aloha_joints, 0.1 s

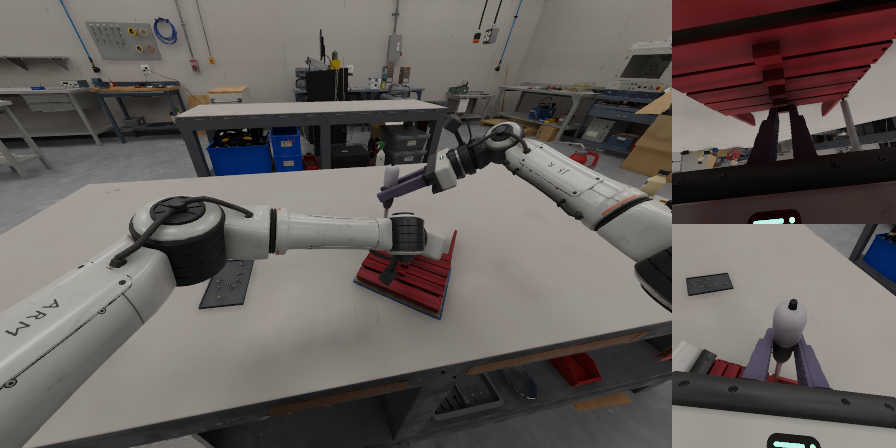R joints 85 31 -69 53 -62 67 -55, 683 -105 175, 28 77 -57, 94 -34 0, 30. L joints 90 -7 -102 69 -134 50 -109, 627 -191 61, 69 -37 -62, 47 88 0, 17. Torso joints 217. Base. Camera 158 3 443, 82 3 -57, 4 -100 0
[1.578, -0.121, -1.787, 1.208, -2.347, 0.874, -1.908, 0.13, 1.485, 0.536, -1.196, 0.918, -1.079, 1.172, -0.957, 0.23, 0.217, 0.000, 0.000, 0.000]

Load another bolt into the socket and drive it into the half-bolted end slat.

[1.578, -0.122, -1.786, 1.209, -2.345, 0.877, -1.907, 0.00, 1.479, 0.547, -1.196, 0.937, -1.080, 1.166, -0.954, 0.15, 0.216, 0.000, 0.000, 0.000]
